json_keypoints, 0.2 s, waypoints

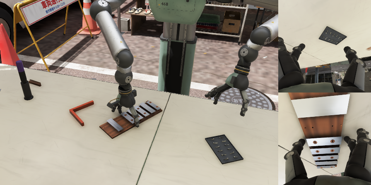R 583 -110 22, -7 4 -100, -54 -84 0, 111, tips 0 -66 145, 23 88 140, 0 63 147, -23 90 139. L 524 329 142, 40 -15 -91, 52 85 9, 111, tips 0 66 145, 23 -103 129, 0 -63 147, -23 -102 129. Base. Camera 1493 218 808, -80 -24 -56, -29 96 1
{"right": {"points": [590.8, -114.4, 141.8, 617.8, -54.4, 22.0, 547.5, -164.9, 22.3], "thumb": [0.0, -66.1, 145.4], "index": [23.0, 88.5, 139.6], "middle": [0.0, 62.5, 147.0], "ring": [-23.0, 90.2, 139.2]}, "left": {"points": [476.4, 346.9, 250.6, 558.2, 385.0, 147.8, 489.9, 273.6, 135.9], "thumb": [0.0, 65.7, 145.0], "index": [23.0, -102.7, 128.9], "middle": [0.0, -63.2, 147.0], "ring": [-23.0, -102.4, 129.2]}, "base": [0.0, 0.0, 0.000]}

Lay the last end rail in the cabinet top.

{"right": {"points": [590.0, -114.1, 142.9, 617.7, -53.0, 23.0, 546.1, -165.7, 23.5], "thumb": [0.0, -67.7, 145.4], "index": [23.0, 100.5, 130.6], "middle": [0.0, 63.9, 146.2], "ring": [-23.0, 96.6, 134.2]}, "left": {"points": [476.6, 346.7, 250.7, 558.3, 385.1, 147.9, 489.9, 273.5, 135.8], "thumb": [0.0, 66.5, 145.0], "index": [23.0, -103.7, 127.8], "middle": [0.0, -63.5, 146.9], "ring": [-23.0, -102.3, 129.3]}, "base": [0.1, 0.0, 0.000]}
